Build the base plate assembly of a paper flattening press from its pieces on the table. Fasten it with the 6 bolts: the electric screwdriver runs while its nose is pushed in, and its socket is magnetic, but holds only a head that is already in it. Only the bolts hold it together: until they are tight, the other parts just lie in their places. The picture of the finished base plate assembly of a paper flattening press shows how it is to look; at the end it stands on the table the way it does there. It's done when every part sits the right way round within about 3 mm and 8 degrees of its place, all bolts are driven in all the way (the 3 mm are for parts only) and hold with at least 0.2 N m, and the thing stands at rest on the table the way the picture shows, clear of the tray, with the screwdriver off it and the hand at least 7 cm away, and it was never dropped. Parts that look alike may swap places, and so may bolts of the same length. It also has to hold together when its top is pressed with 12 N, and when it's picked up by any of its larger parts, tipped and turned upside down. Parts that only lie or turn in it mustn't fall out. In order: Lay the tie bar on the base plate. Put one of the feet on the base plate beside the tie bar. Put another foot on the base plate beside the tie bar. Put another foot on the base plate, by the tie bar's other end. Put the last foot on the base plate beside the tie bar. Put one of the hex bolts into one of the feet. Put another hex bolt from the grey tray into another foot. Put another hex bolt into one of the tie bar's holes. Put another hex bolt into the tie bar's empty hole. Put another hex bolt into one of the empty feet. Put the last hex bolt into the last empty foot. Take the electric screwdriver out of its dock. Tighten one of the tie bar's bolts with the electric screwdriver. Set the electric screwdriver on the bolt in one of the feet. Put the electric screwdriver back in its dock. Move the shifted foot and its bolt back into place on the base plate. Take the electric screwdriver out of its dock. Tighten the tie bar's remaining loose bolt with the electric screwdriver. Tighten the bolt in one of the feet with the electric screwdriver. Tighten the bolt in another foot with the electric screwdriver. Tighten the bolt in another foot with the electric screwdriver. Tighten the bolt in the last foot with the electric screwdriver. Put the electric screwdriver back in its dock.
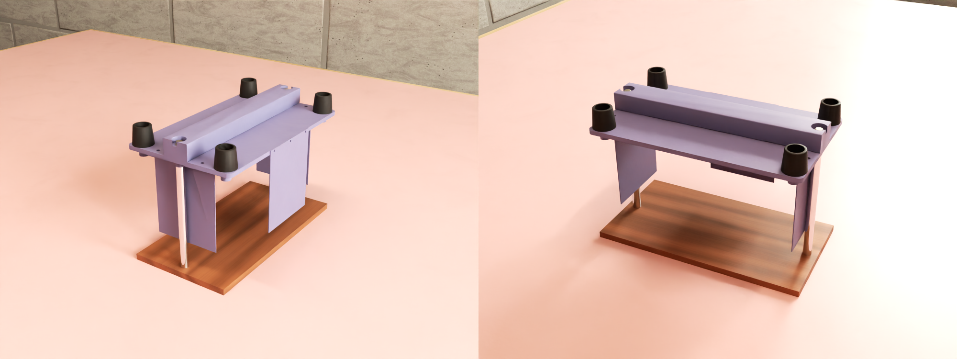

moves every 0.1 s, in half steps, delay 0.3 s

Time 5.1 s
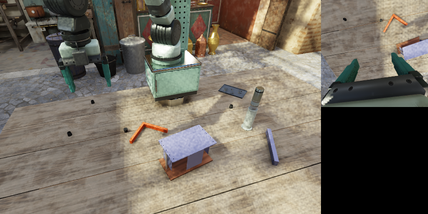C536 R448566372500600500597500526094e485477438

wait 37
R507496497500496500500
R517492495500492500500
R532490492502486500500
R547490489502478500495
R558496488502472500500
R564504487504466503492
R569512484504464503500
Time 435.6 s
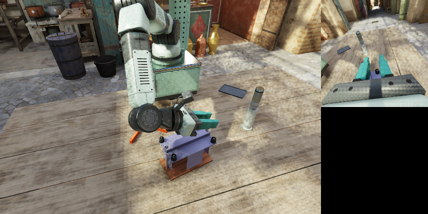C536 R545593363586538535538500407028e487513400

R557484539486478526500
R555486540486480526503
R555488540484480525500
R553486540483478525504
R551488539481480523500
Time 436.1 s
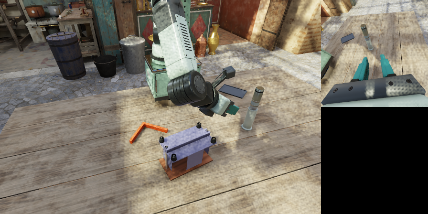C536 R559588372568560543554500416038e502501406

R553488542481480523503
R552488544481480523500
R549488541479480520504
R549488541477480520500
R549492541478480518503
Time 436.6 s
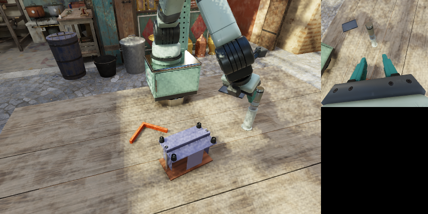C536 R575585384541582540570500429045e521488419

R548498545478478518500
R546502544476480517503
R544502544476480517500
R544502542476480515504
R547506540475480513500
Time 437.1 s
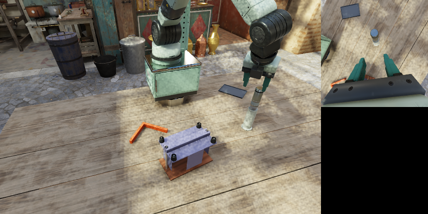C536 R589583396518595527583500444055e534481431

R544512542475480513500
R537518540477484512500
R528522534482486508503
R516520522489490504500
R506516511493496503500
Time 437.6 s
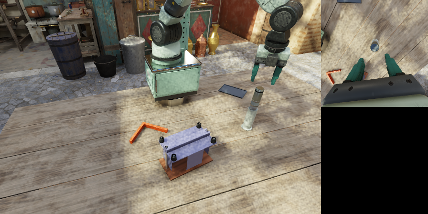C536 R599585407503600508591500459059e543480441

hold
hold
R500500500
hold
hold
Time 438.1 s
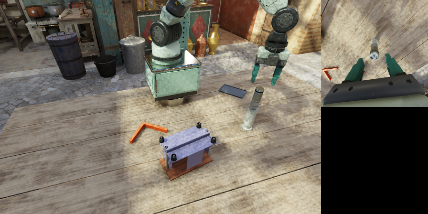C536 R602589411500600500593500464062e548480445

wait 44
R500502500500498500503
R500508500
R500516500500500500492
R500530502
R500546502500500500488
R500558500
R500564500
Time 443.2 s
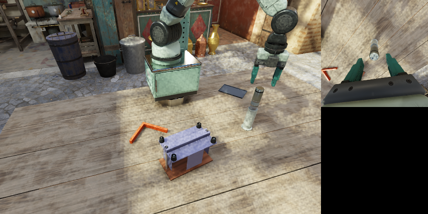C536 R603592411500600500594500465055e550482444

R500560500
R498552500500500500497
R498542500
R500530500
R500520500
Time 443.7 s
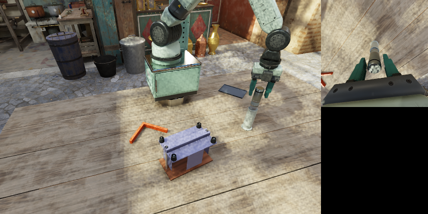C536 R602606411500600500594500465049e556487440

R500510500500500500460
R500502500500500500460
R500500500500500500490
R500500500500500500490
R500500500500500500490
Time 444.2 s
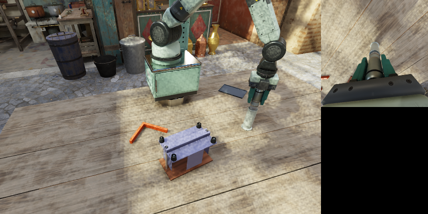C536 R602614411500600500594500465033e559491437

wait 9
Re511498517
hold
hold
hold
hold
hold
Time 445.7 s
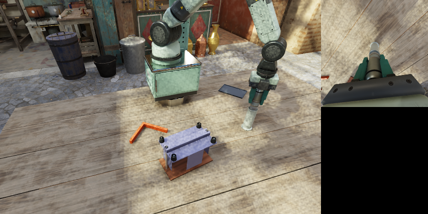C536 R602614411500600500594500465033e560491439

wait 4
R500498500
R498490500
R498476500
R500456500
R502442500
R502430500
R502426502
R502426502
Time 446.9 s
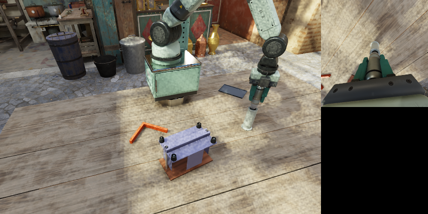C536 R602607411500600500594500465033e557487442

R498426498500502500500
R488428489500506500500
R474430480500510500500
R456436468500516500500
R439446459500522500500
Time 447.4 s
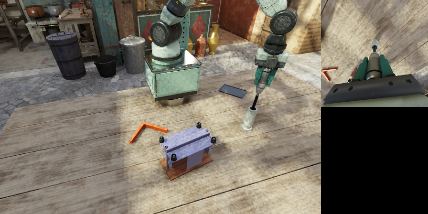C536 R602587411500600500593500464033e548478449

R426456454500528500500
R417464450500532500500
R411474449500532500500
R409482448500534500500
R415488449500534500500
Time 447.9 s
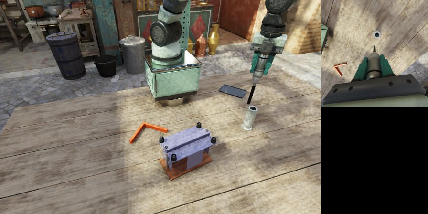C536 R589573402500600500586500448033e538473451

R417492450500534502500
R412498453500534502500
R416506460500534500500
R421518469500532500500
R427530477500528500500
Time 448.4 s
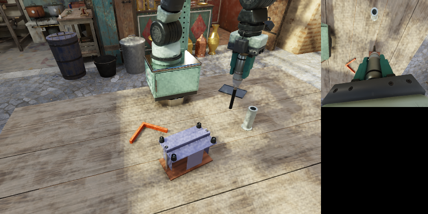C536 R564569388500600500564500424033e529471450

R443534488500520500500
R464530495500512502500
R480522496500506502500
R492514498
hold
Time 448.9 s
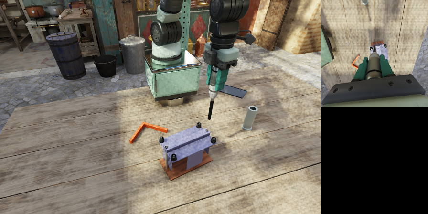C536 R543576380500600500540500408033e525472445

hold
hold
R500498500
hold
hold
hold
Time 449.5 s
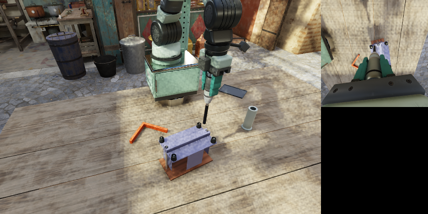C536 R541579380500600500539500408033e526472444

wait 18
R500498498
R501498494
R504500489
R507502485
R508504483
R508506483
R505504487
R504502493
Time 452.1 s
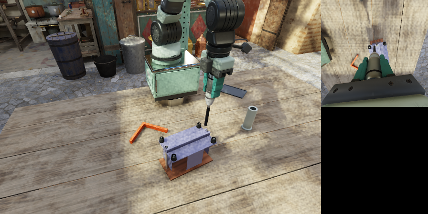C536 R542579377500600500539500408033e527473443

R503502496
hold
hold
hold
hold
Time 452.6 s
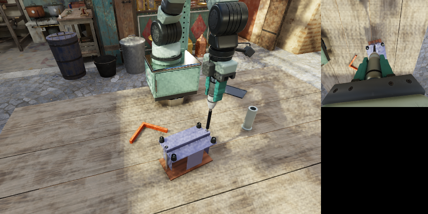C536 R543581375500600500539500408033e528475440

hold
R500502500
R500506498
R500510498
R500508500
R500508500
R500510500
hold
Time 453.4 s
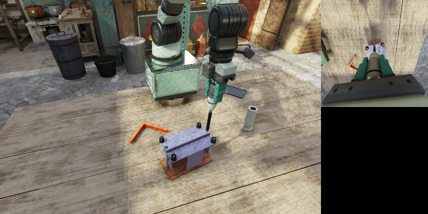C536 R543582374500600500539500408033e528476439

hold
R500506502
R500508502
hold
hold
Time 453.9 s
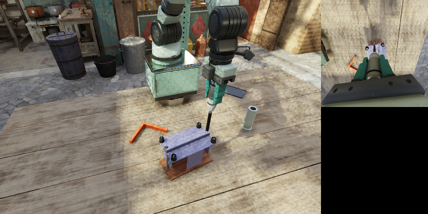C536 R543583374499600500539500408033e529476438

R500508500
hold
R500508500
hold
hold
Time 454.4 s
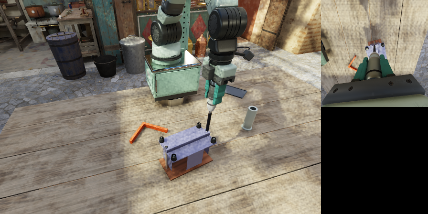C536 R543583374499600500539500408033e529476438

R500508502
hold
R500508500
hold
hold
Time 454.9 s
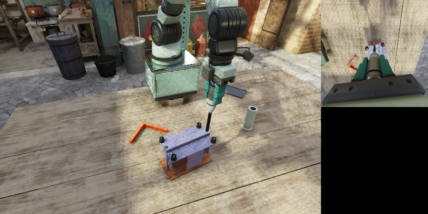C536 R543584374500600500539500408033e529476438

R500510502
hold
hold
hold
hold
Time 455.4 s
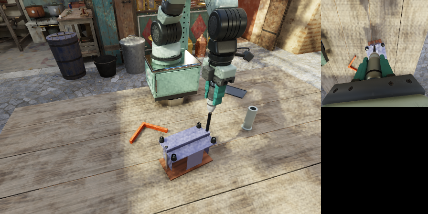C536 R543584374500600500539500408033e529476438

hold
hold
hold
R500510500
hold
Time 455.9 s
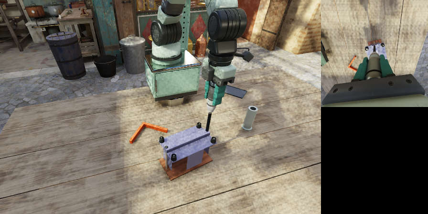C536 R543584374500600500539500408033e529476438

hold
hold
hold
hold
Re510502502
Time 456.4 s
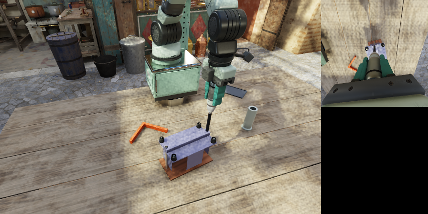C536 R543584374500600500539501408033e529476438

hold
hold
hold
R500508502
hold
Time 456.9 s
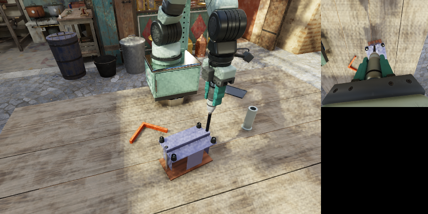C536 R543584374500600500539501408033e530476438

hold
R502508500
hold
R500508502
R500508502
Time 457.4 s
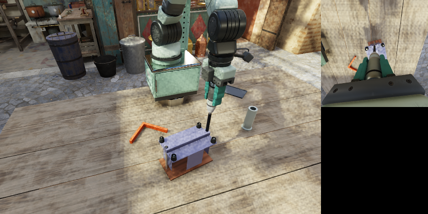C536 R543584374500600500539500408033e530476438

hold
hold
R500510500
hold
R500508502
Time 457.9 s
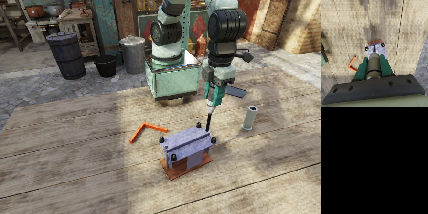C536 R543585374499600500539500408033e530476438

hold
hold
hold
hold
hold
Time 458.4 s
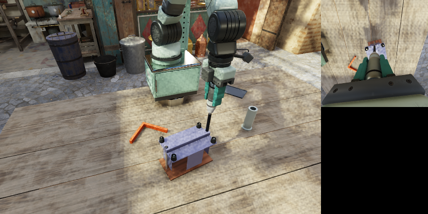C536 R543585374500600500539500408033e530476438

R500510500
hold
hold
hold
hold
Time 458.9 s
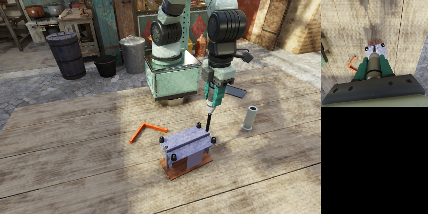C536 R543585374500600500539500408033e530477438

hold
hold
hold
hold
hold
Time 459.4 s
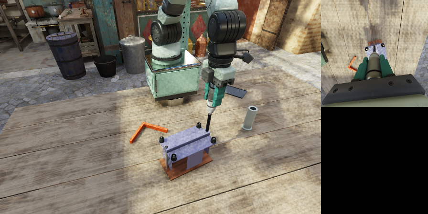C536 R543585374500600500539501408033e530477437

hold
R502508502
hold
hold
R500508500
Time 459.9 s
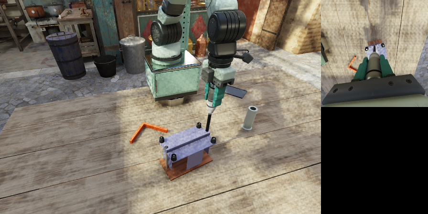C536 R543585374500600500539500408033e530477438

hold
hold
hold
hold
hold
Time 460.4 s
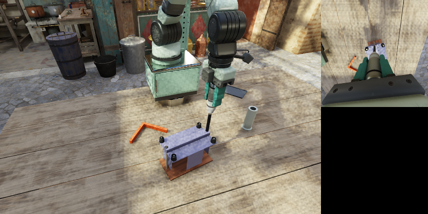C536 R543585374500600500539501408033e530477437

hold
hold
hold
hold
hold
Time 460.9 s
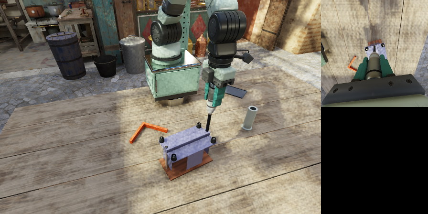C536 R543585374499600500539501408033e530477437

hold
hold
hold
hold
hold
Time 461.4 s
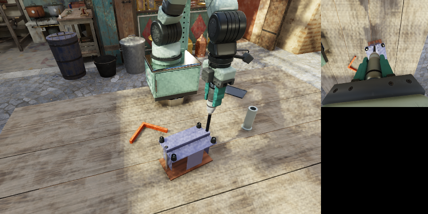C536 R543585374499600500539501408033e530477437

hold
hold
hold
hold
hold
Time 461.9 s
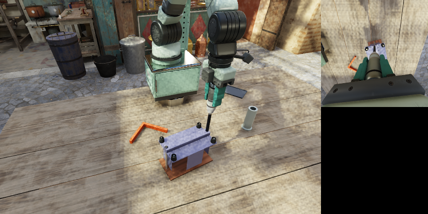C536 R543585374499600500539501408033e530477437

hold
hold
hold
hold
hold
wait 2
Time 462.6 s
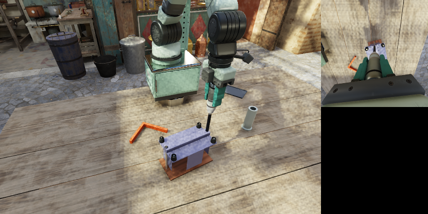C536 R543585374499600500539501408033e530477437

hold
hold
hold
hold
hold
hold
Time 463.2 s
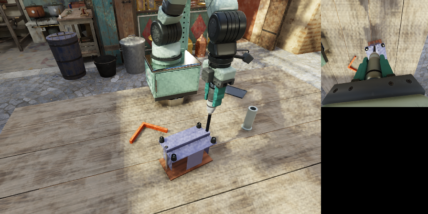C536 R543585374499600500539501408033e530477437

hold
hold
hold
hold
hold
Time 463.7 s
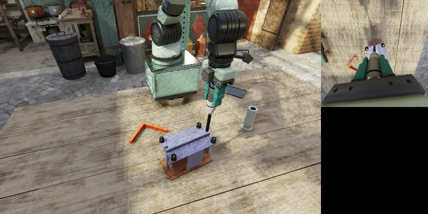C536 R543585374499600500539501408033e530477437

hold
hold
R500504502498502500500
R500496502
R500486502
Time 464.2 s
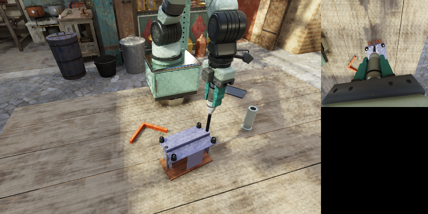C536 R543585374500600500539501408033e530477437

R502480500
R504470493
R508470483
R514484464
R516500452
